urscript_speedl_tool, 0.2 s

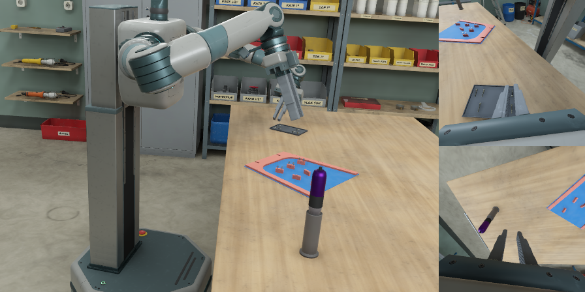R 220 320 1213, 36 90 -22, 40 6 91, 27. L 300 579 2122, -39 70 -60, -89 -12 44, 12. Base. Camera 632, 2 33 94, 100 -6 0

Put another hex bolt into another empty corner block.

speedl(in_tool([0.000, 0.000, 0.000, 0.00, 0.00, 0.00]), a=5) # right
rq_move(201) # right
speedl(in_tool([-0.016, -0.001, 0.015, -0.02, 0.00, -0.03]), a=5) # left
rq_move(231) # left
set_base([0.000, 0.000, 0.00])
